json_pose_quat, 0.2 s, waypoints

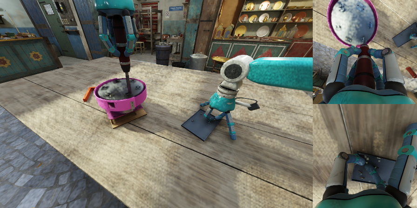R 498 -187 1, 0 -1 -100, -34 94 -1, 4, tips 0 -8 110, 96 0 109, 0 9 110, -94 0 111. L 464 140 261, -2 0 -100, 80 -60 -1, 23, tips 0 19 122, 20 0 122, 0 -18 122, -16 0 122. Base. Head 7 37. Camera 162 11 314, 80 10 -60, 13 -99 0
{"right": {"position": [0.498, -0.187, 0.001], "rotation": [0.001, -0.173, 0.985, -0.004], "gripper": 0.004, "thumb": [0.000, -0.008, 0.110], "index": [0.096, 0.000, 0.109], "middle": [0.000, 0.009, 0.110], "ring": [-0.094, 0.000, 0.111]}, "left": {"position": [0.464, 0.140, 0.261], "rotation": [0.003, -0.895, -0.447, 0.009], "gripper": 0.023, "thumb": [0.000, 0.019, 0.122], "index": [0.020, 0.000, 0.122], "middle": [0.000, -0.018, 0.122], "ring": [-0.016, 0.000, 0.122]}, "base": [0.000, 0.000, 0.000], "head": [0.126, 0.640]}

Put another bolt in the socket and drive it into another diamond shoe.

{"right": {"position": [0.497, -0.188, -0.003], "rotation": [-0.001, -0.173, 0.985, -0.003], "gripper": 0.000, "thumb": [0.000, -0.006, 0.111], "middle": [0.000, 0.005, 0.111], "ring": [-0.097, 0.000, 0.108]}, "left": {"position": [0.464, 0.140, 0.255], "rotation": [0.005, -0.895, -0.446, 0.012], "gripper": 0.008, "thumb": [0.002, -0.004, 0.109], "index": [-0.016, -0.003, 0.096], "middle": [0.009, 0.016, 0.098], "ring": [0.011, -0.003, 0.105]}, "head": [0.124, 0.640]}
